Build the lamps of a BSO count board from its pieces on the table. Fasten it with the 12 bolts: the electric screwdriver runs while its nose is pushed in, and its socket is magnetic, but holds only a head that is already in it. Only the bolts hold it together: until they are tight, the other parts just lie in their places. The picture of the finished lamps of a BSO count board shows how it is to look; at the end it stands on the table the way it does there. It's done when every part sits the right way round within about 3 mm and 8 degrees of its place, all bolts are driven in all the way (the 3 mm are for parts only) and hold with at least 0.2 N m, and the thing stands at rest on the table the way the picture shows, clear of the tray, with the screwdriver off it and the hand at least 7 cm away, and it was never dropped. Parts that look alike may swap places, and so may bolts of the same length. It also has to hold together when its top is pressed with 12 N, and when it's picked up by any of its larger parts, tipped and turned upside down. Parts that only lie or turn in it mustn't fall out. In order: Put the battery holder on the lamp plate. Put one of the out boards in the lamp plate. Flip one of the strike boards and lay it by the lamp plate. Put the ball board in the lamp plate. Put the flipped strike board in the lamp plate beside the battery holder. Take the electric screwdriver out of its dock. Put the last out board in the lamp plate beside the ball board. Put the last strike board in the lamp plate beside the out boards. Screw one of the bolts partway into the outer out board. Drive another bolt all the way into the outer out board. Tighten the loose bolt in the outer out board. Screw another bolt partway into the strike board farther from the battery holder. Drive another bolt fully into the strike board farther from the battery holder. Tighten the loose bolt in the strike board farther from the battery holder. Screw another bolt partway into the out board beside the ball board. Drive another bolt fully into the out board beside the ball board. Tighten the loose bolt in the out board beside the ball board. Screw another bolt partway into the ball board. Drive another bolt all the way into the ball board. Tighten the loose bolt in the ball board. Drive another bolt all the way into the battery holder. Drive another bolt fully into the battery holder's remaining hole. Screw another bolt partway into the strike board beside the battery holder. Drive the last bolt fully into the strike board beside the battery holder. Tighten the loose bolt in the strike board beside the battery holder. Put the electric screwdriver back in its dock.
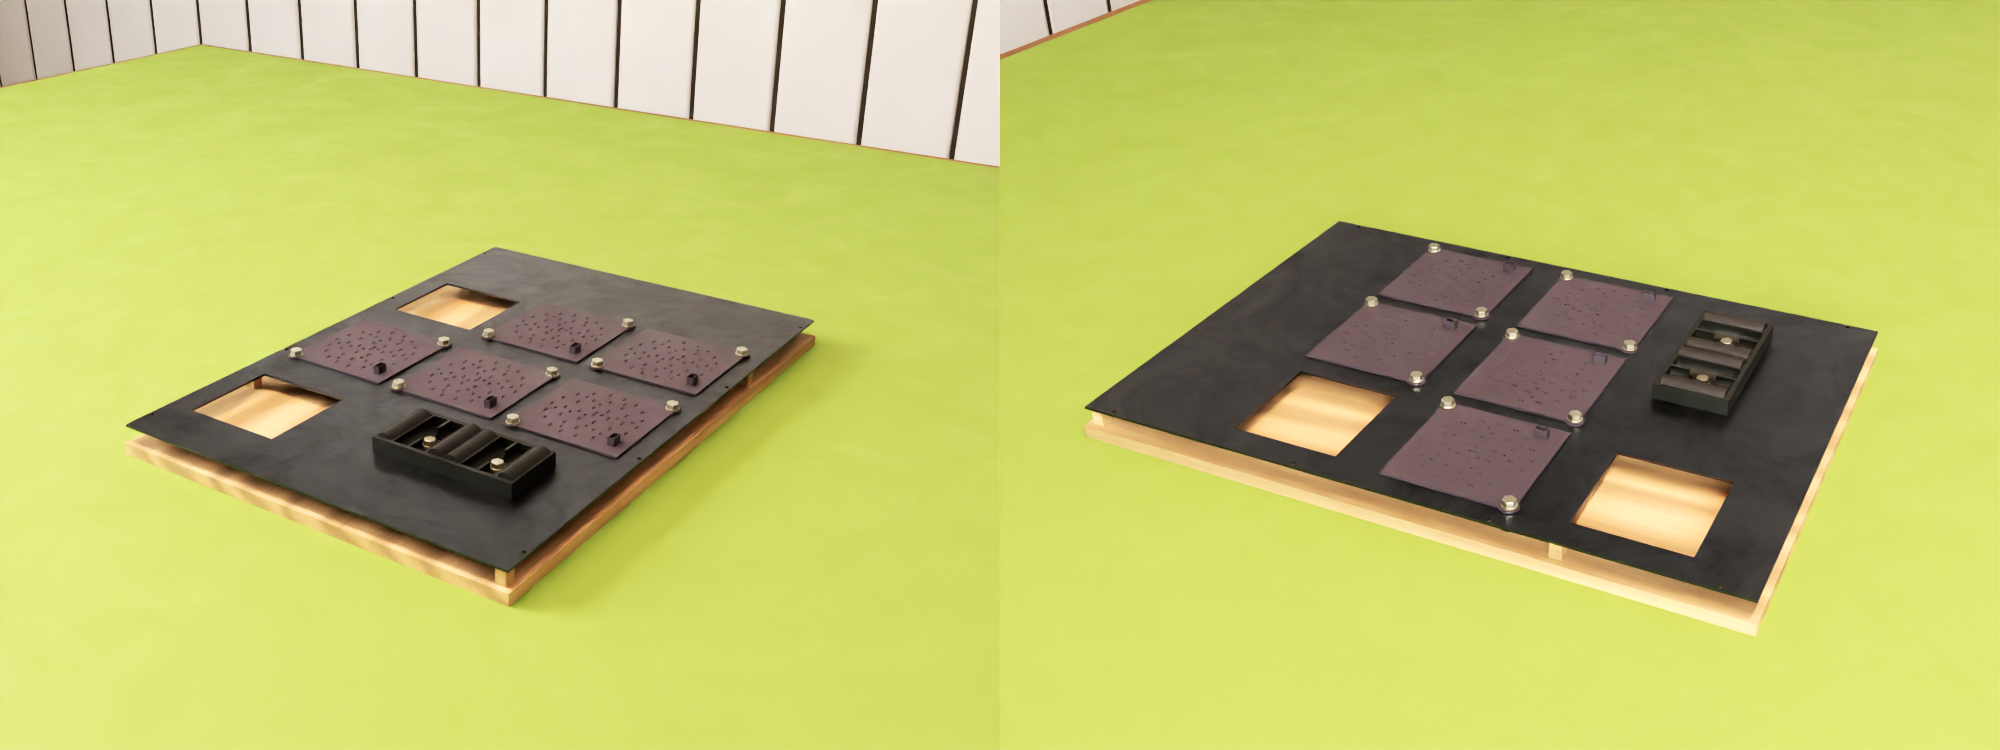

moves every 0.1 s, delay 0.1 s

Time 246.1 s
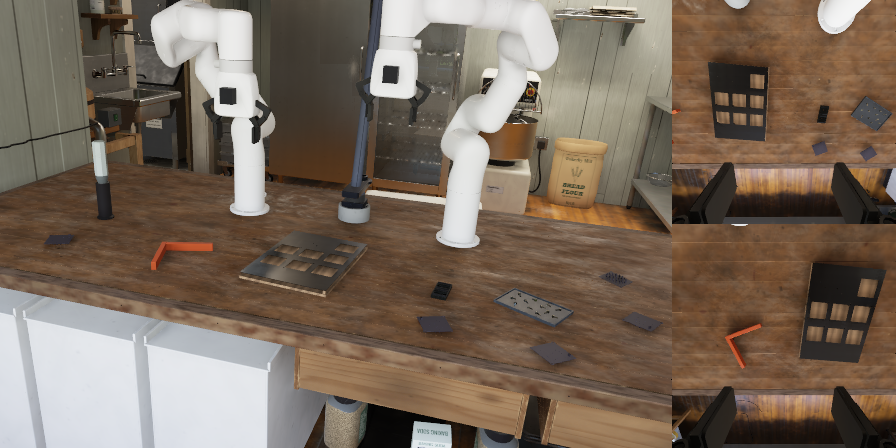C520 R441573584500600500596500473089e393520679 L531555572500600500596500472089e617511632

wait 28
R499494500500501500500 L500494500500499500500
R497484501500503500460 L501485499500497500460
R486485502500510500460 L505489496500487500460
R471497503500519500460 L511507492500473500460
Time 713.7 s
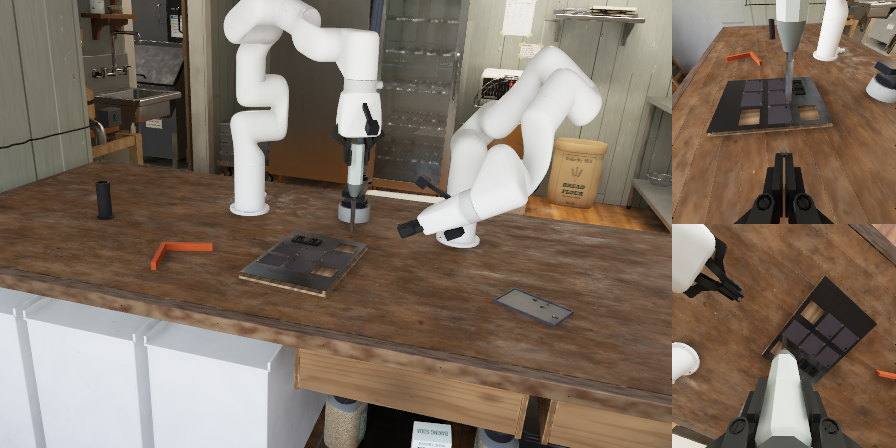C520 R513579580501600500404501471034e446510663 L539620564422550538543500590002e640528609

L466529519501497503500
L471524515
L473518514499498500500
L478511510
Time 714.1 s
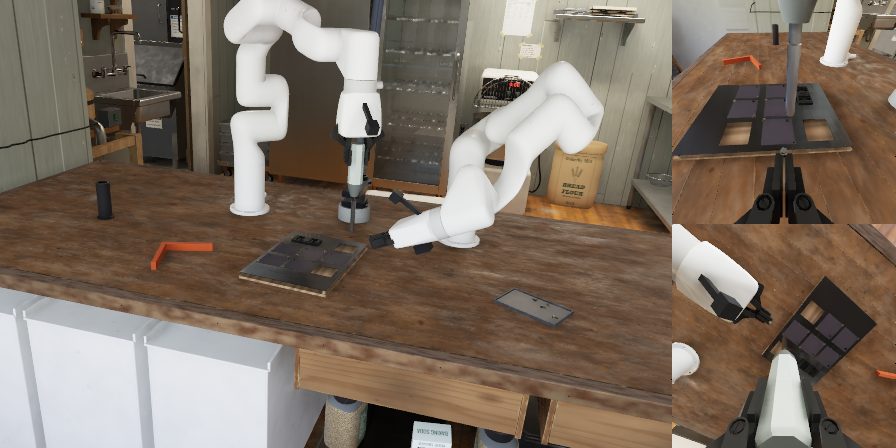C520 R513579580501600500404501471034e446510663 L525630572419546537541499591002e640537595

L482507509
L487503505
L491501504
hold
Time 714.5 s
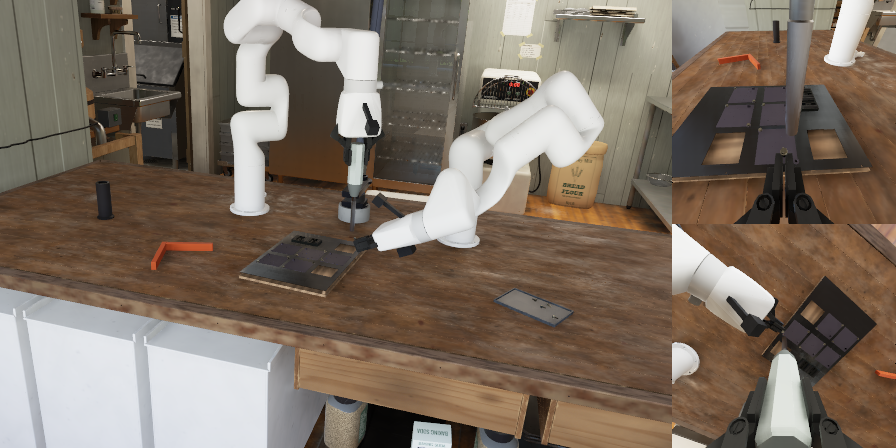C520 R513579580501600500404501471034e446510663 L518633576419546536540500592002e639540590

hold
L500500499500499500500
hold
hold
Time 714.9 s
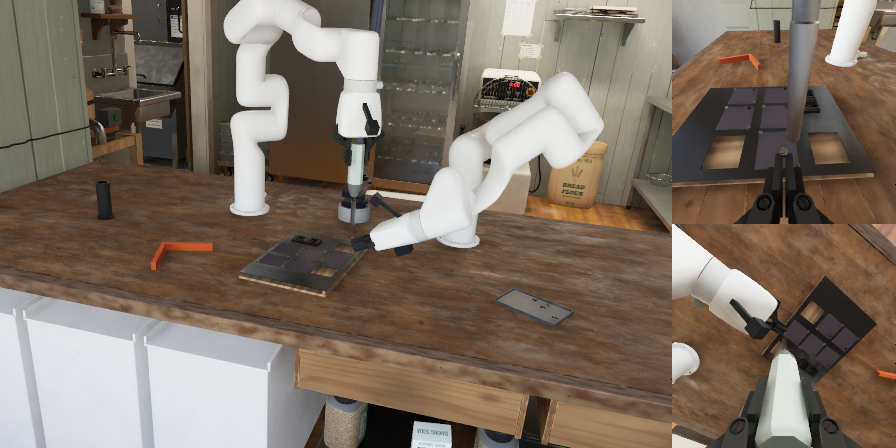C520 R513579580501600500404501471034e446510663 L517633576419547535540500592002e639540590

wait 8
R500500498
R500503495
R500505493
R500505495
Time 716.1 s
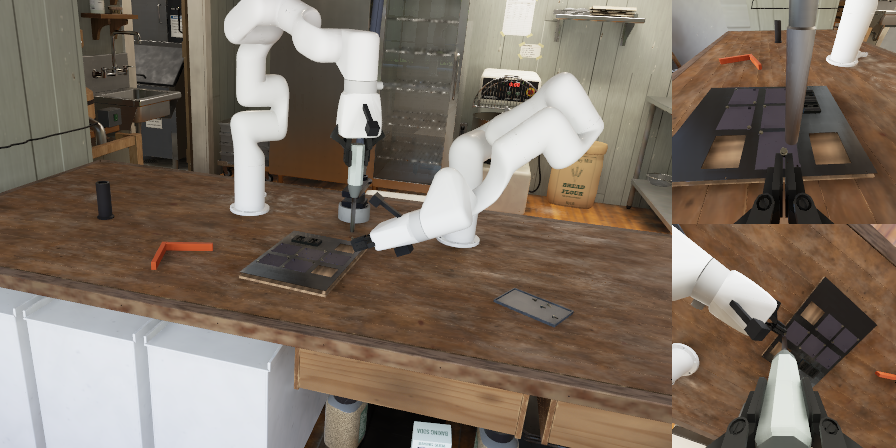C520 R513580578501600500404501471034e447510662 L517633576419546535539500592002e639541590

R500503497 L501499500
R500501499
R500501500 L500500500
hold
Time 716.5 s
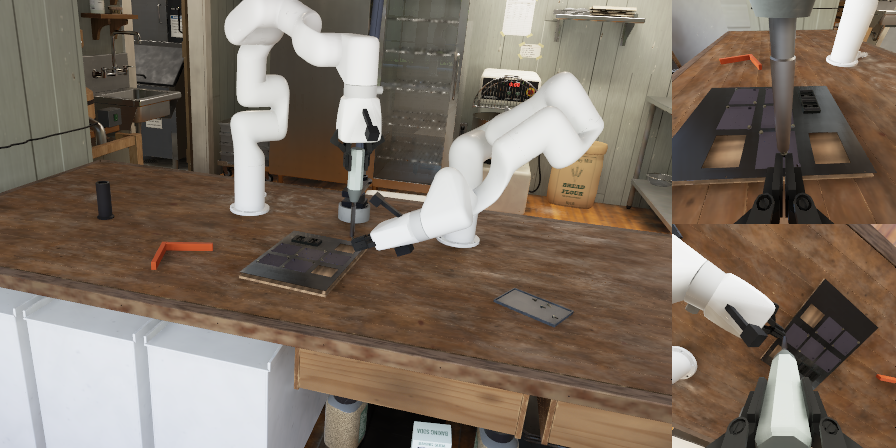C520 R513582577501600500404501471034e447510661 L517633576419547535539500592002e639540590

hold
R501499500
R501500500
R501500501
hold
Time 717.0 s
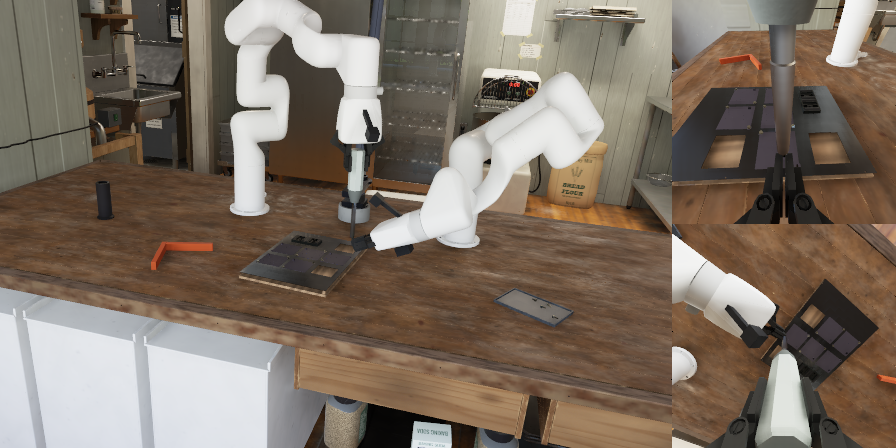C520 R513582577501600500404501471034e447510661 L517633576419547535539500592002e639540590

R499499502
R498499501
R498499499
R499500498
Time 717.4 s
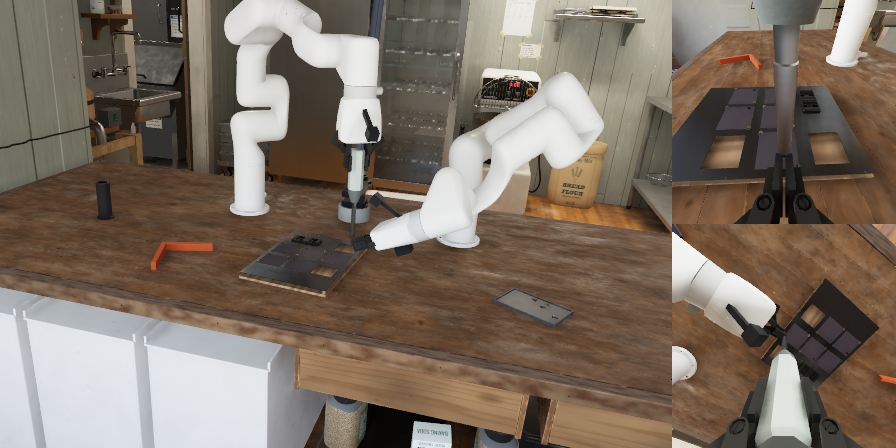C520 R513582578502600499404501471034e447510662 L517633576419547535539500592002e639540590

R500500498
R501500499
hold
R501500501
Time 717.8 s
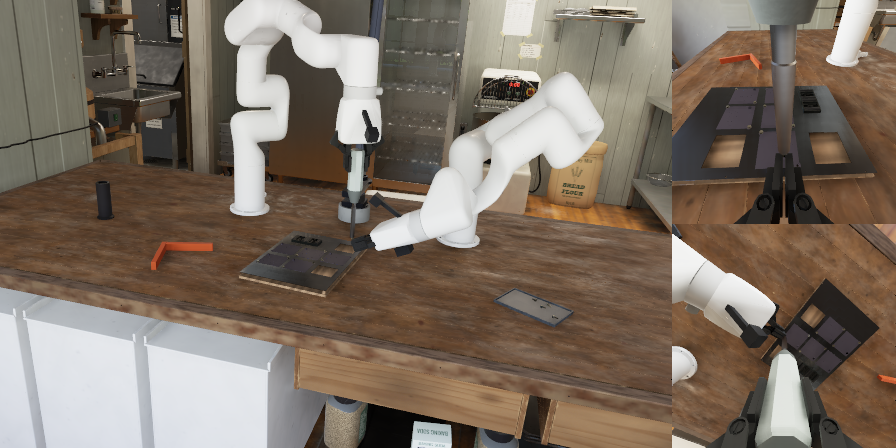C520 R513583577502600500404501471034e447510661 L517633576419547535539500592002e639540590

hold
R500500501
hold
hold
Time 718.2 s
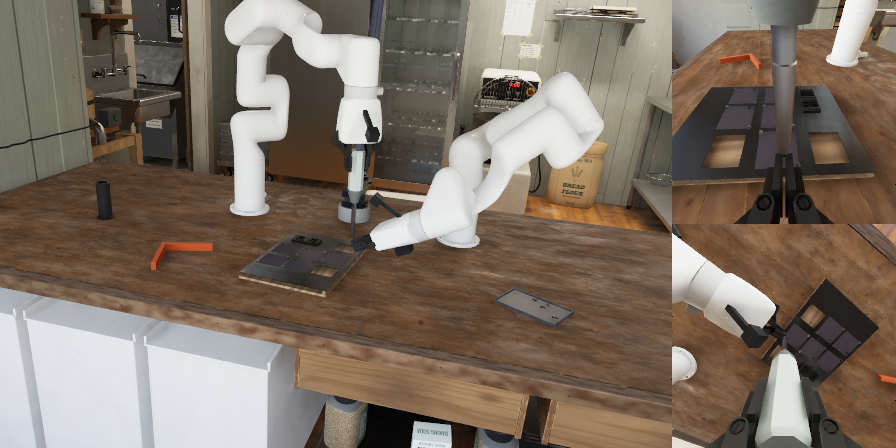C520 R513583577501600500404501471034e447510661 L517633576419547535539500592002e639540590

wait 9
R500500500500501500500
R500500500500504500500
R500499500500508500500
R500499500500513500500
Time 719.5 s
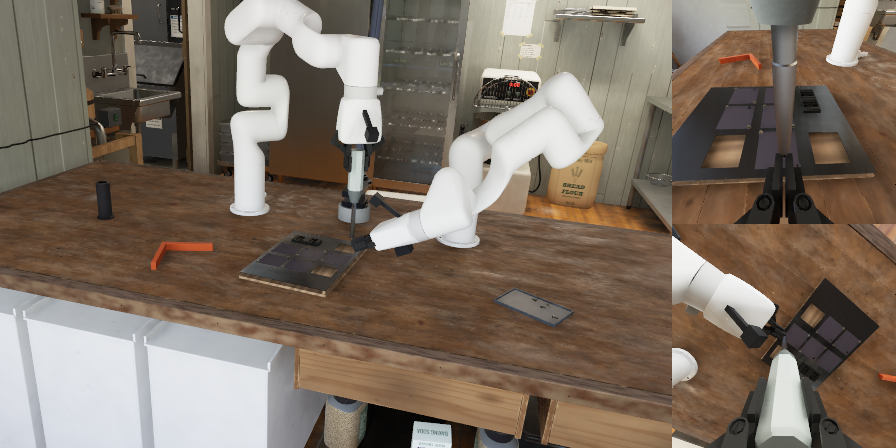C520 R513583577501600500403501475034e447510661 L517633576419547535539500592002e639540590

R500499500500517500500
R500499500500518500500
R500499500500519500500
R500500500500519500500
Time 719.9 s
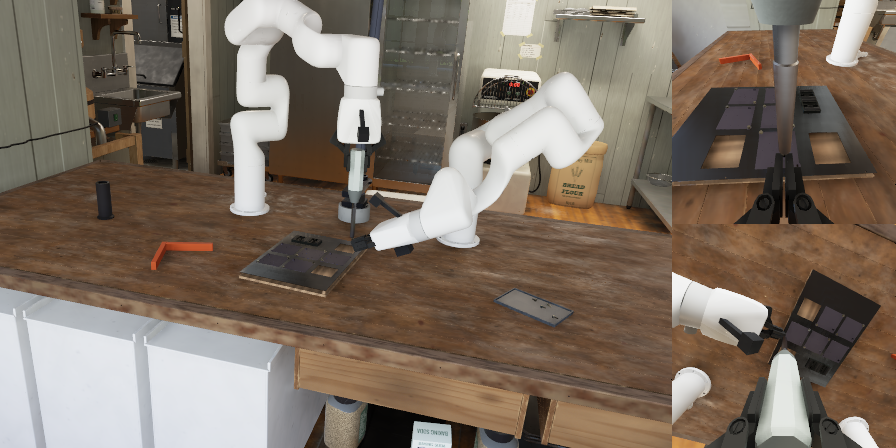C520 R513583578501600500400501500034e447510661 L517633576419547535539500592002e639540590

R501500499500519500500
R500500499500519500500
R500499500500519500500
R500499500500520500500
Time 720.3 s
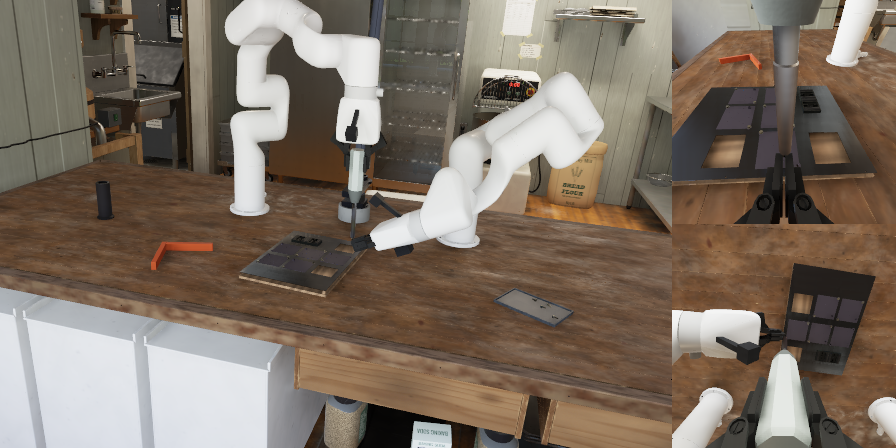C520 R513583577501600500404501529034e447510661 L517633576419547535539500592002e639540590

R501500500500519501500
R501500500500518501500
R500500500499518500500
R500500500499518500500
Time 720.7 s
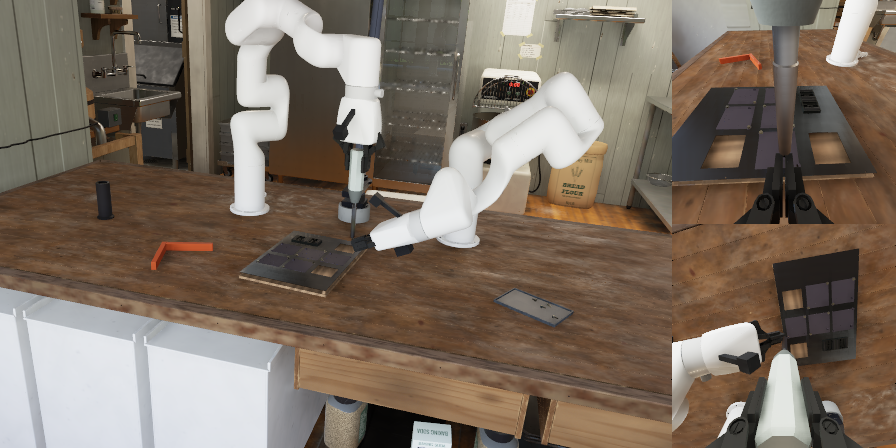C520 R514583577500600499417501555034e447510661 L517633576419547535539500592002e639540590

R500500500500516500500
R500500500500513500500
R500500500500510500500
R500500500500507500500
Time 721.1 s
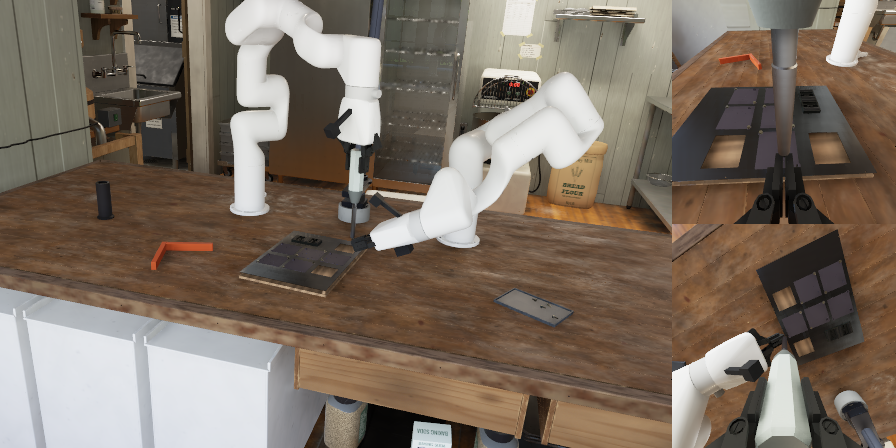C520 R514583577500600499431501572034e447510661 L517633576419547535539500592002e639540590

hold
R500500500
hold
hold
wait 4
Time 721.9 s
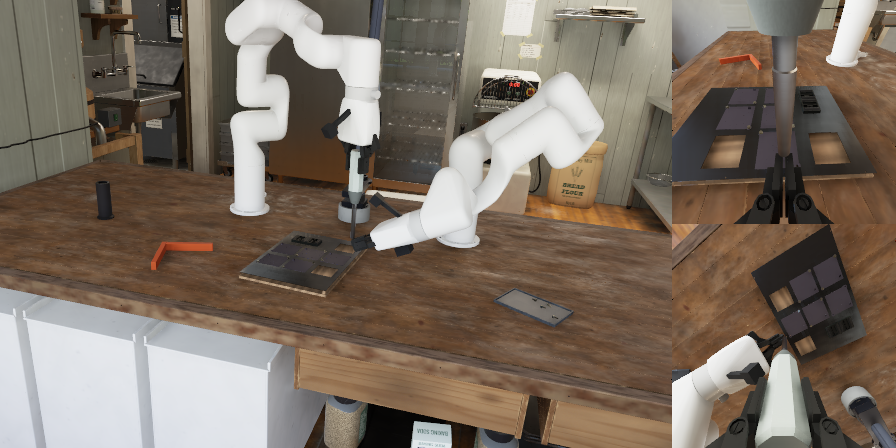C520 R514583577500600499434501575034e447510661 L517633576419547535539500592002e639540590

hold
hold
L500500500500500500506
hold
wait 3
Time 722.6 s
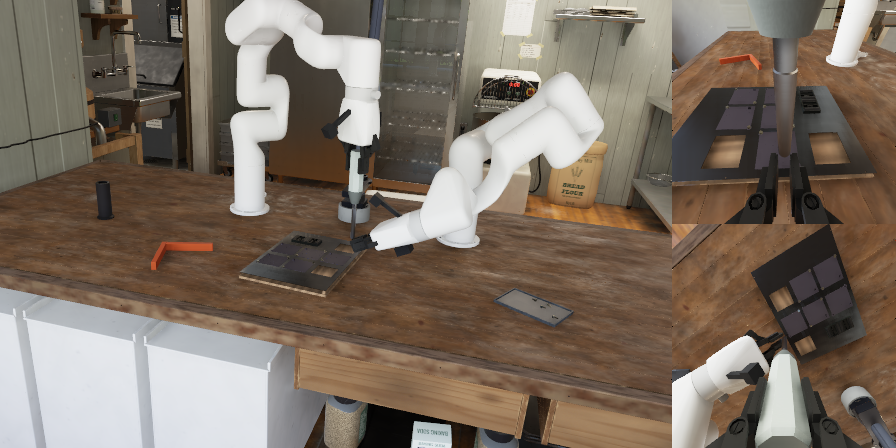C520 R514583577500600499434501575034e447510661 L517633576419547535539500592012e639540590

hold
hold
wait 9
L505501496
L512503491500501500500e499494505
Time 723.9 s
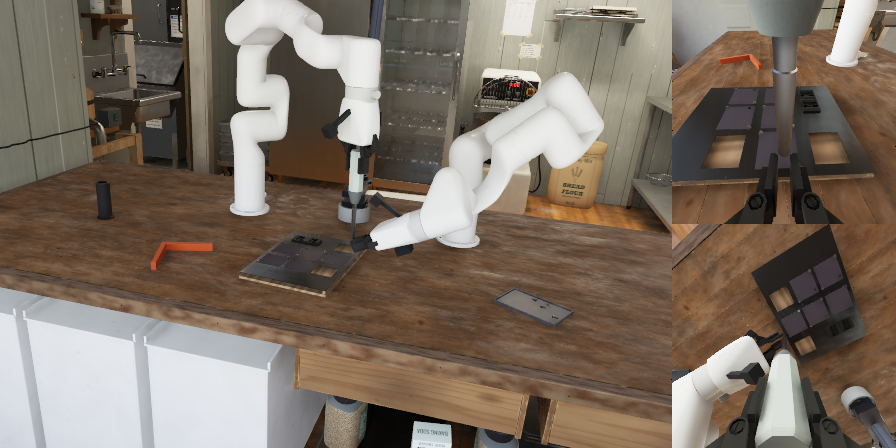C520 R514583577500600499434501575034e447510661 L517633576419546535540500592012e639540590

L505504480499502499500
R500499500 L488504471499505498500
R500504503 L474504465499507497500
R499511508 L468504463498507496500
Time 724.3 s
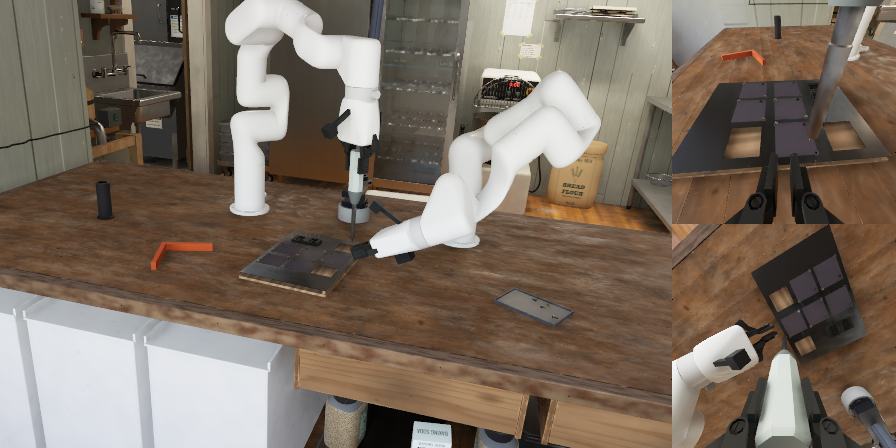C520 R514584578500600499434501575034e447510662 L514635564422549539545500589012e631540583

R499515510 L466502465498507497500
R499515509 L469502466498506497500e462507476
R499514508 L477504473498505497500
R499513506 L483505482498503498500
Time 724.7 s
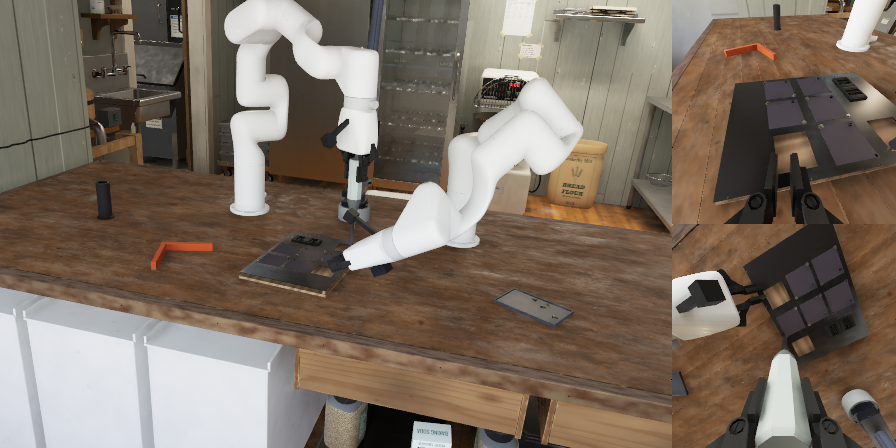C520 R513591582500600499434501575034e446510664 L501636550429553546554500584012e615544572

R500509503 L491508489500501499500
R499506501 L495507495
R500503501 L499506498
R500500500 L500502500499500500500
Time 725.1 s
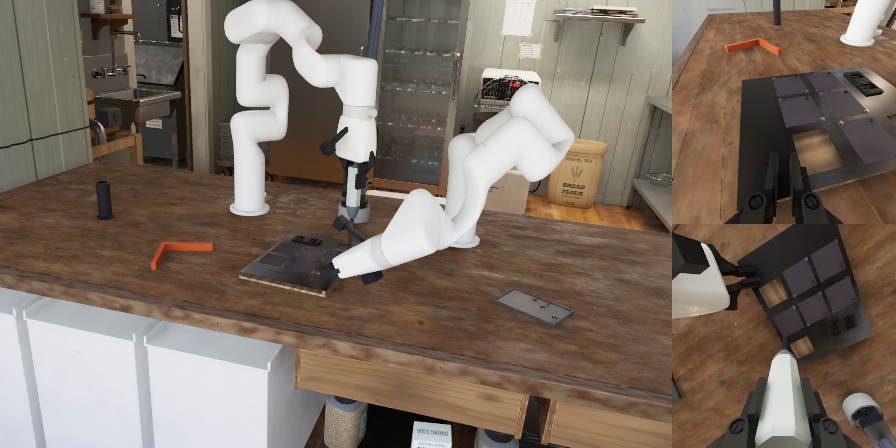C520 R513595583500600499434501575034e446510664 L499639547430554546555500584012e612547569

hold
hold
L500500500
hold
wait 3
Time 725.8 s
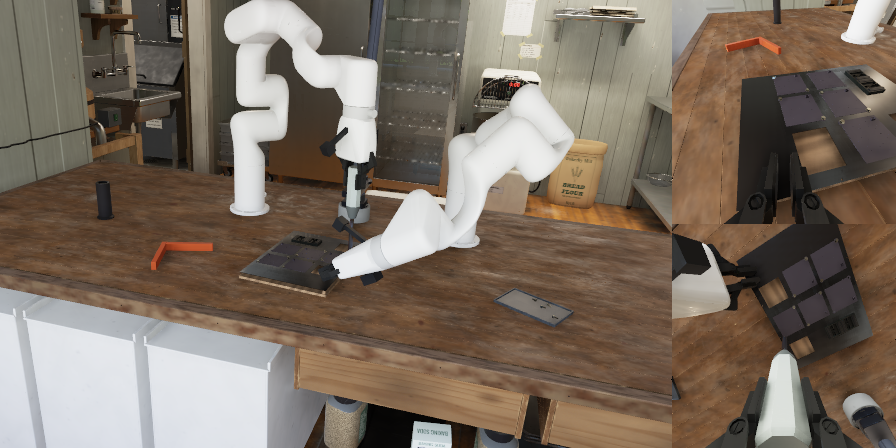C520 R513595583500600499434501575034e446510664 L499640547430554546555500583012e612547569

hold
hold
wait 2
R500500500
R500502500 L500501500
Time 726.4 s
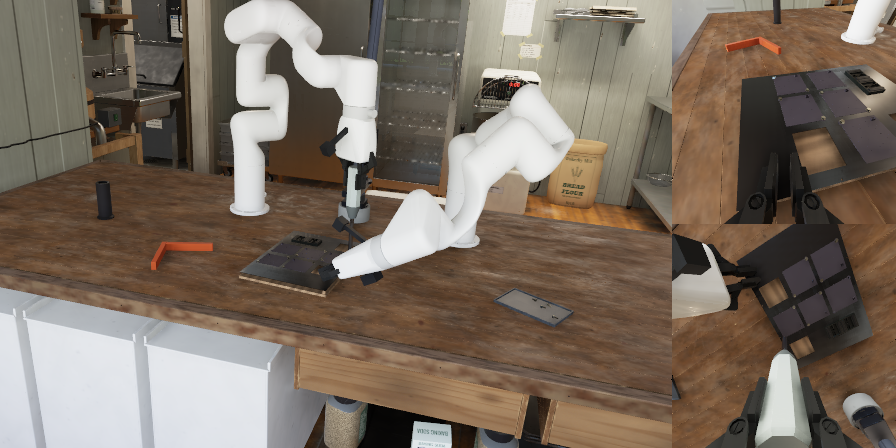C520 R513595583500600499434501575034e446510664 L499640547430554546555500583012e612547569

R500503500 L500502499
hold
R500500500 L500501500
L500502500
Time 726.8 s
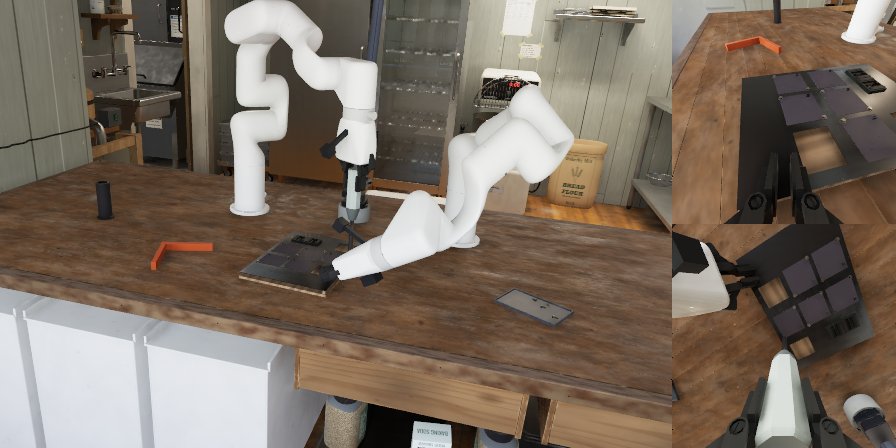C520 R513596583500600499434501575034e446510663 L499640546430554546555500583012e612547569

R500500500
L500502500
L500503501
R500499501
hold
R500499500
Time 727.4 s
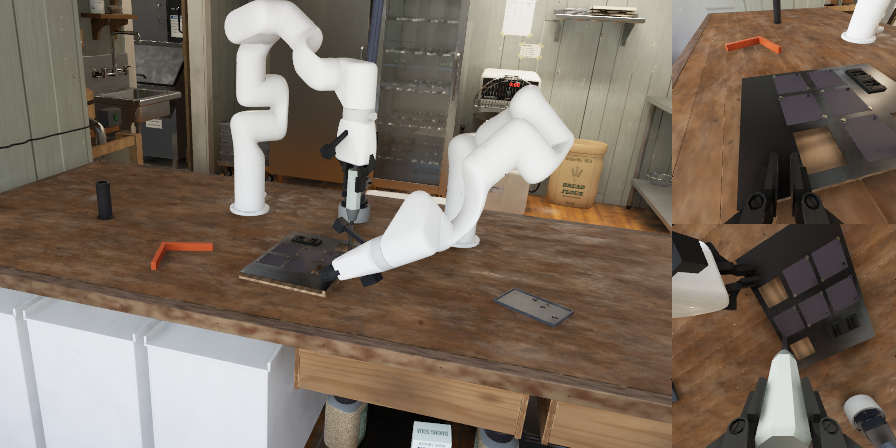C520 R513596583500600499434501575034e446510663 L499640546430554546555500583012e612547569

R500499499 L500504501
hold
R500500500
hold
